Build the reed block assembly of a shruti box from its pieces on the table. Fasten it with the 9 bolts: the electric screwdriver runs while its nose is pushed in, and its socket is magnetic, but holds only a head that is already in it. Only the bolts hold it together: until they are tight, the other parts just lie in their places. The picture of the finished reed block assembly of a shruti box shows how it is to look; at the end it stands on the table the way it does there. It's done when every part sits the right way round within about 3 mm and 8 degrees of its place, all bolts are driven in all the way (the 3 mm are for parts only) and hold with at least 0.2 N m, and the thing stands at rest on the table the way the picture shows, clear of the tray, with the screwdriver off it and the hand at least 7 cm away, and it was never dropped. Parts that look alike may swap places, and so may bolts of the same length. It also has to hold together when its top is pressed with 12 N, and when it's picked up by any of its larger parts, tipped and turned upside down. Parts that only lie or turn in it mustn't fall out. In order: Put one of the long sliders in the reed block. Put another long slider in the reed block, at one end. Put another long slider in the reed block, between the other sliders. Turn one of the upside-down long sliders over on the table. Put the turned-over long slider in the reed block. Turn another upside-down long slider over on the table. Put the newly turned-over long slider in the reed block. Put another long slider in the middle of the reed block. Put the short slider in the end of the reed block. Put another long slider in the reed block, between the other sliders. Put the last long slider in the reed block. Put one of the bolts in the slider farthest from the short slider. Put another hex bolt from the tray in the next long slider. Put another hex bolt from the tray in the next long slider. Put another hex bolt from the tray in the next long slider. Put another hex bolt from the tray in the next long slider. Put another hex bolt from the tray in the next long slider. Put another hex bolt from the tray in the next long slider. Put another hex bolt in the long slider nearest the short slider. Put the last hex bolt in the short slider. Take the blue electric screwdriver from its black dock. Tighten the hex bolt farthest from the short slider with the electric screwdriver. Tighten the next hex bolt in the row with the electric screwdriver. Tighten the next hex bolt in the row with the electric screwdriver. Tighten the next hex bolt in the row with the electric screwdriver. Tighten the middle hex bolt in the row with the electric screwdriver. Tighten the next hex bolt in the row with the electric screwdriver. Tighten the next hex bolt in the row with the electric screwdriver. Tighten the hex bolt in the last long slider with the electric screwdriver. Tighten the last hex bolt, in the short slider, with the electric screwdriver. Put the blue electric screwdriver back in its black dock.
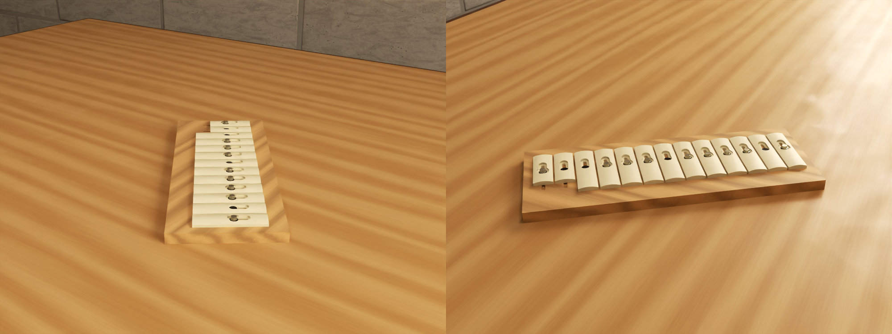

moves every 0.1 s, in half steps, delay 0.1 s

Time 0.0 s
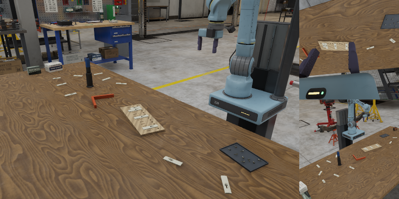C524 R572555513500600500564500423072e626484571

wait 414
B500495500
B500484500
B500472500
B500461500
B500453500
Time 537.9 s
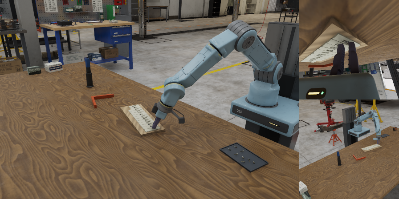C524 R507631478460592503490499400010e590533488

hold
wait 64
R500496500
R502490499
R503480498499498498500
R508472497500494497500
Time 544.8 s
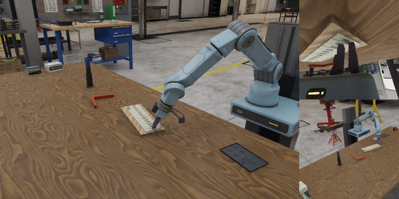C524 R507630478460592503490499400010e590533488

R517466493501488492500
R527462485499480486500
R532468486500474483500
R538474484500472480500
R541480482502472479500
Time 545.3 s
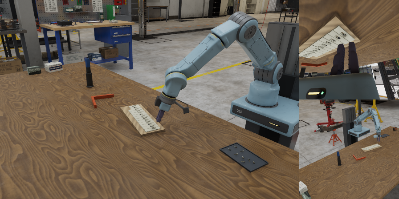C524 R513622476469595498505500400010e592525494

R540482483503470480500
R540486483505470479500
R540488483506470481500
R539490482506470481500
R541490482507470480500
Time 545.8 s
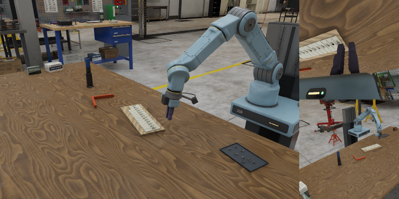C524 R524617471488599496532500405010e592521499

R540492483509472481500
R540494480510472483500
R540496483511470482500
R541496482513470483500
R539496482514472485500
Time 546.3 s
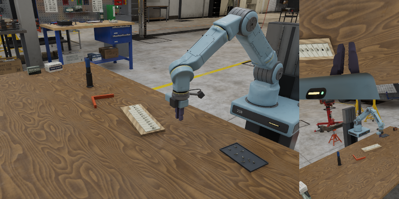C524 R535615466506600504558500418010e593521498

R540500480514470485500
R540502483514470485500
R541500485514470485500
R541500482515470487500
R540502483516470488500
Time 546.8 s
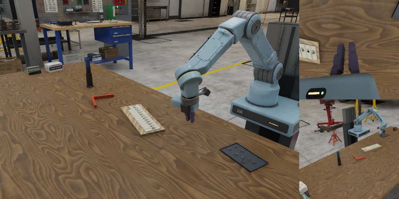C524 R546614461516597519578500437010e595524492

R540504483517472490500
R537504483520472490500
R539504482518470491500
R540504483518470491500
R541506485520470493500
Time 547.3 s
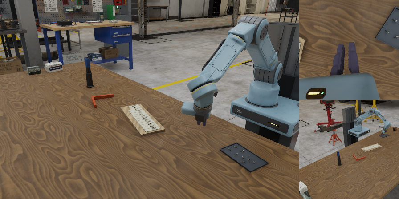C524 R557615457517590540592500461010e600527484

R537508483519470496500
R538508484519472496500
R538510484520472497500
R540514483520470497500
R540514483520470497500
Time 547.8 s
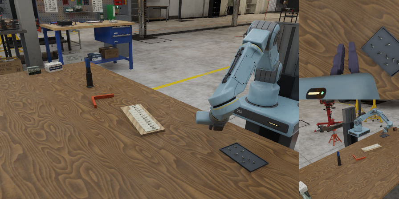C524 R568617452507580559599500488010e607531475

R537516483520470500500
R539520482521470502500
R537524483520472503500
R537530486520474503500
R532534486517476503500
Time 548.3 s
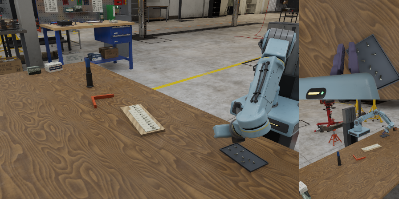C524 R578622448488567573599500516010e618537465

R526538488512480503500
R515534494507488502500
R508526497503494500500
R502516499
hold
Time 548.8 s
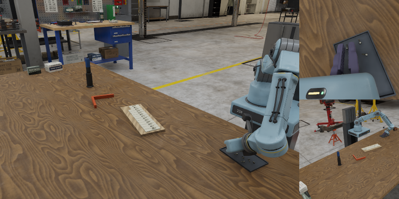C524 R584631445475559577595500531010e624545459

hold
hold
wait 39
R498502501
R493508500501498502500
R491512502501496502500
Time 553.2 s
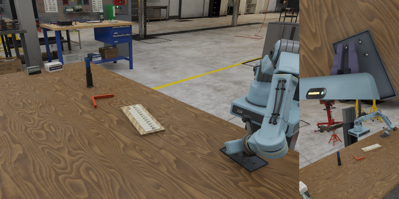C524 R584632445475559576595500532010e624545458

R496512501
R498510501
R499512498
R500508500
R500504500
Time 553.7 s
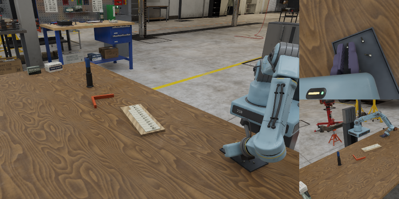C524 R583635445473559576594500533010e623547457

R500502500500500500495
R500502500500500500496
hold
R500502500500498500497
hold
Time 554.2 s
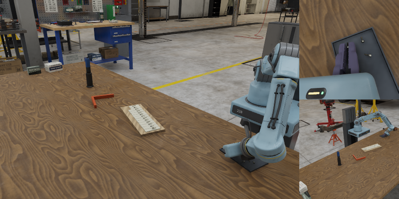C524 R583635445473559576594500533006e623548457

R500502500500500500500
hold
hold
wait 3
Re512502496
hold
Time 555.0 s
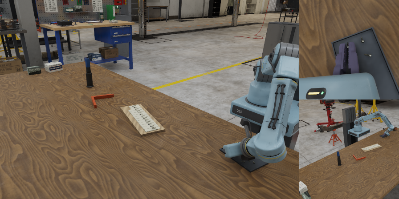C524 R583635445473558576594500533006e624548457

hold
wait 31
R500498500
R500492500
R498482501
R495474504497500500500
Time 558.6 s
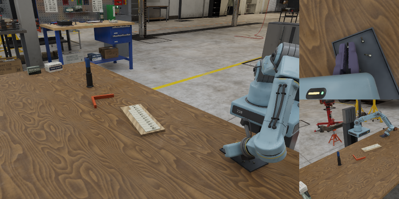C524 R583635445473558576594500534006e625548457

R481464511490500497500
R464452519484500495500
R449452528477498492500
R436458535472498489500
R430466539469498488500
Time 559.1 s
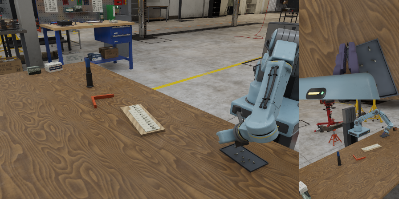C524 R575624449475568569594501534006e621535465

R426474542466498488500
R431480541466498488500
R429482542466498488500
R428488541466498488500
R426490542466498488500
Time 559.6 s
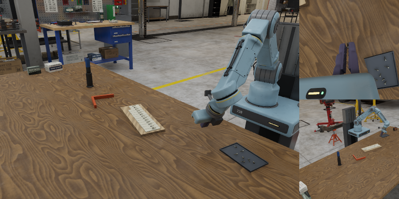C524 R556617460483588544593500536006e606521485

R428494541468498487500
R430498539468498487500
R426502542466498488500
R425502543466498488500
R426506542467498485500
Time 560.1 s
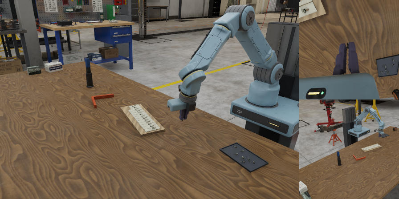C524 R536616471494599515592500538006e590518506

R428510541467498485500
R428516541467498485500
R428518541468498487500
R430526539468498487500
R434532539468498487500
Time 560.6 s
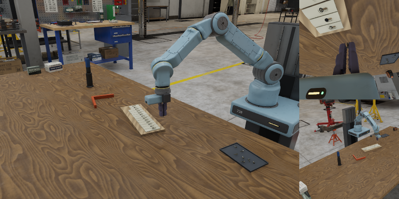C524 R516619482507598484592500540006e573528527

R447538532474498489500
R458542524481498491500
R476536511488500494500
R488530507
R497516502497500500500
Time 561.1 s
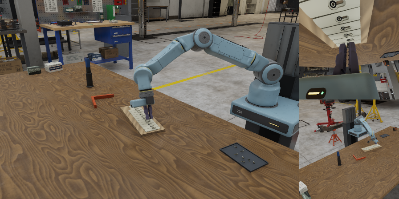C524 R502628490517592464591500542006e561547540

R500506500
hold
hold
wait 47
R500502500
R500504500
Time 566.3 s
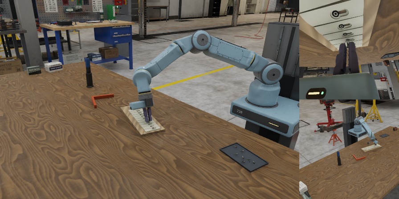C524 R502630490517591463591500542006e560548540

R502506499
R502506499500500497500
R500506500
R500504500
hold
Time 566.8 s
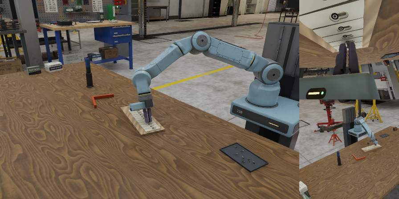C524 R502632490518591463591499542006e560550540

hold
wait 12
R500500500504500502500
R500500500506500505500
hold
hold
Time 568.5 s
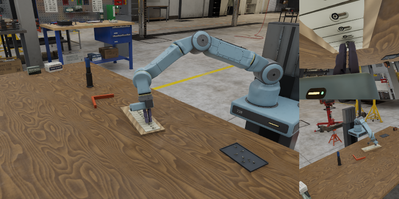C524 R502632490516592466591500542006e560549539

hold
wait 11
R500502500
R500506500
R500508500
hold
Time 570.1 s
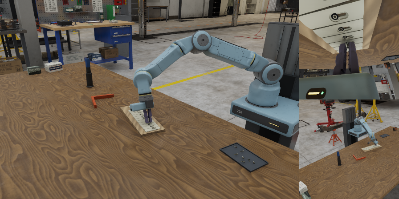C524 R502632490516593466591500542006e560549539

hold
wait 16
R500500500500500500504
hold
hold
R501500502
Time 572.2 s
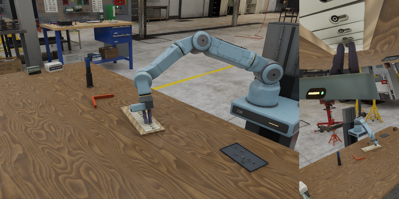C524 R502633490516593466591500542010e560549539

R501498502
R501494502
R502494499
R500496500
hold
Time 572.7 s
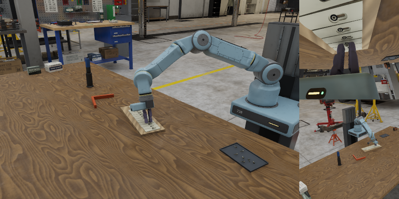C524 R503632490516593466591500542010e560548539

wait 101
R500498500
R500494500
R502486499
R503478498
R511470494504500502500
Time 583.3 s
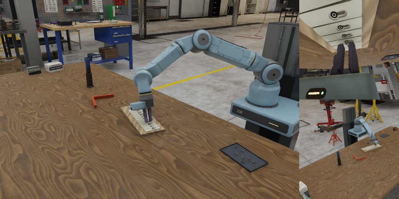C524 R503630490516593466591500542010e561547539

R528460487512500506500
R548456477519500509500
R565458470526498511500
R572468467531498512500
R580474464532500513500
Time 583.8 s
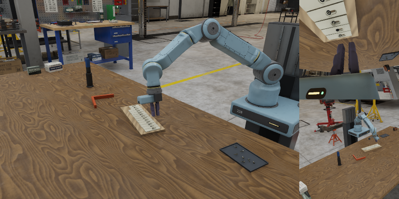C524 R512620486510597478591500542010e569532532

R582480462532500513500
R583486461533498515500
R582490460533498515500
R580494461533500515500
R583496461533500515500
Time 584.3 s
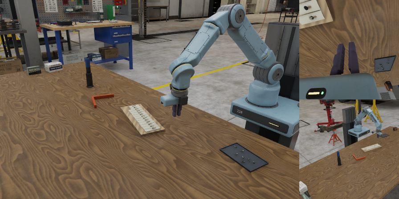C524 R534615476496600508591500543010e588517513

R583498461533498515500
R582502462533498515500
R579504462532500513500
R580506461532500513500
R580512461533498515500
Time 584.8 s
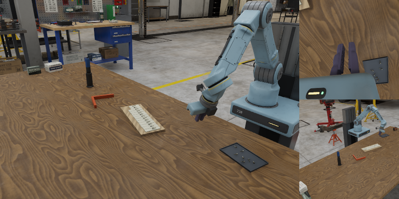C524 R557615466483591537590500543010e606515492

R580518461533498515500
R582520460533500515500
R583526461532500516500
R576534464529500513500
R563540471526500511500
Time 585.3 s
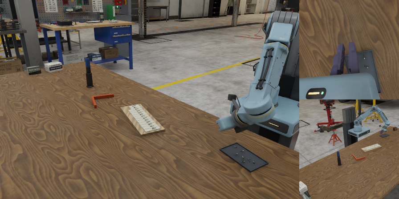C524 R579620455470572562590500543010e623524472

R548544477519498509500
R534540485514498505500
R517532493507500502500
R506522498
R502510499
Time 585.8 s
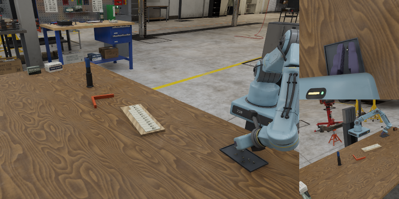C524 R591630450465559573590500544010e631537460

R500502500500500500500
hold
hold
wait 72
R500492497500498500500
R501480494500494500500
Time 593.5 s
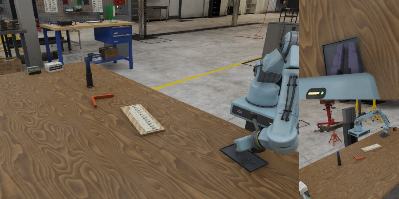C524 R591631450465559573590500544010e631538460

R501474487500486500500
R499474481500478500500
R499478476500472500500
R498484474501468502500
R499490471501466502500
